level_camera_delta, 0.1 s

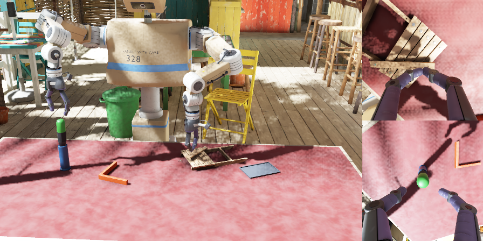R -500 557 1494, 0 100 0, 84 0 -55, 64, tips 0 -41 146, 0 40 146. L 52 753 1542, 0 100 0, -50 0 -87, 0, tips 0 6 145, 0 -6 144. Base. Camera 828, 0 37 93, 100 0 0

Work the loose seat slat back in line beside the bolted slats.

R500500500500500500501t500500500i500501500 L500504502t500493497i500510496 B500500500
